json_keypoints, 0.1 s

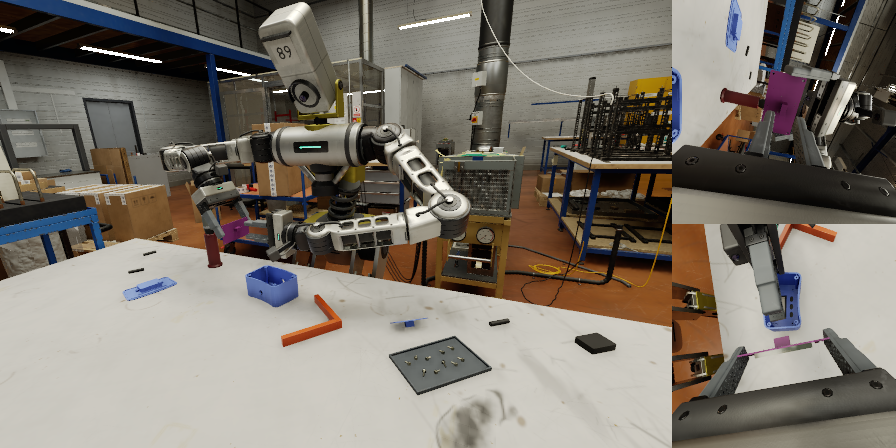R 342 -113 177, 0 50 -86, 100 0 0, 95. L 339 -61 174, 0 -100 0, 0 1 100, 25. Base. Camera 934 491 406, -86 -44 -28, -44 90 -5
{"right": {"points": [341.5, -173.4, 280.7, 283.9, -113.2, 177.0, 399.2, -112.9, 177.2]}, "left": {"points": [338.8, 59.1, 173.9, 339.0, -60.8, 196.8, 338.8, -61.0, 152.2]}, "base": [0.0, 0.0, 0.000]}

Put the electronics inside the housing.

{"right": {"points": [341.5, -173.5, 280.8, 289.0, -113.2, 177.1, 394.1, -112.9, 177.2]}, "left": {"points": [341.1, 43.4, 171.5, 341.3, -76.3, 195.5, 341.2, -76.9, 150.8]}}
